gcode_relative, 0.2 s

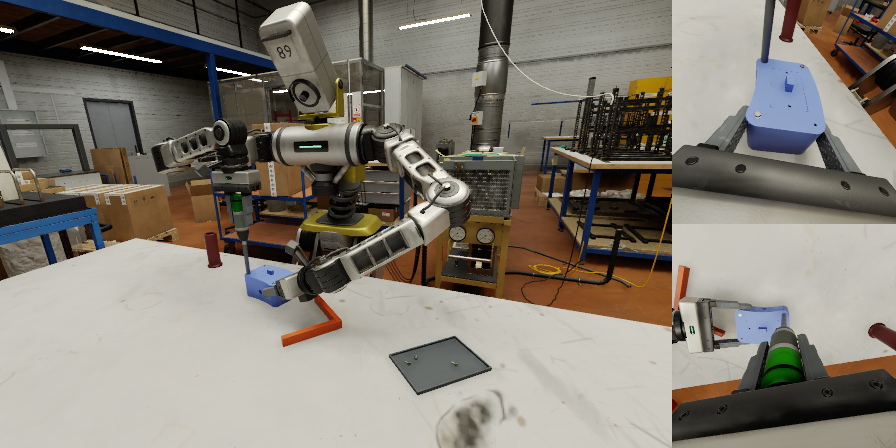R 365 -63 210, 1 0 -100, 3 -100 0, 35. L 355 36 40, -30 -85 -42, -94 33 1, 81. Base. Camera 934 491 406, -86 -44 -28, -44 90 -5

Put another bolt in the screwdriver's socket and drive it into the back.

T1 G91 G1 X0.3 Y-0.1 Z9.5 A0.0 B0.0 C0.0 S24.5
T2 G91 G1 X0.0 Y0.0 Z0.0 A0.0 B0.0 C0.0 S71.1
